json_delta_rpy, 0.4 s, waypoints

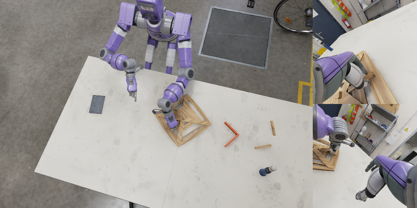R 560 -21 162, 24 9 -97, 91 33 26, 49, tips 15 3 124, 15 90 125, 6 44 74, -10 40 66. L 679 260 23, 0 0 -100, -68 -73 0, 11, tips 15 -28 124, 15 -65 125, 7 -43 74, -10 -40 66. Base. Camera 1218 365 1689, -38 -14 -92, -26 96 -3

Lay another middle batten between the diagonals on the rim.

{"right": {"position": {"x": 0.2, "y": -0.3, "z": -0.1}, "thumb": {"thumb_x": -0.1, "thumb_y": 0.2, "thumb_z": 0.0}, "index": {"index_x": 0.0, "index_y": 0.1, "index_z": 0.0}, "middle": {"middle_x": -0.3, "middle_y": -0.6, "middle_z": -0.5}, "ring": {"ring_x": 0.0, "ring_y": 0.0, "ring_z": 0.1}}, "left": {"position": {"x": 2.5, "y": 2.3, "z": -0.3}, "grip": 0.11, "thumb": {"thumb_x": 0.1, "thumb_y": 0.4, "thumb_z": -0.1}, "index": {"index_x": -0.4, "index_y": 0.1, "index_z": -0.1}, "middle": {"middle_x": -0.1, "middle_y": -0.3, "middle_z": -0.8}, "ring": {"ring_x": 0.0, "ring_y": 0.1, "ring_z": -0.4}}}
